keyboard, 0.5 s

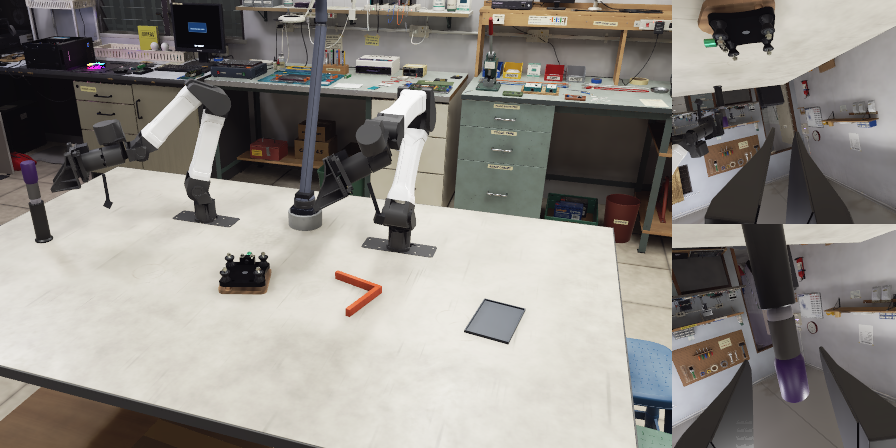R -774 620 1628, -94 16 -29, 30 1 -95, 62. L -43 566 1335, -90 41 -15, -1 -36 -93, 18. Camera 777, 0 41 91, 100 1 0

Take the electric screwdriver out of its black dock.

R> a7 f6 w2 k1 e1 x1
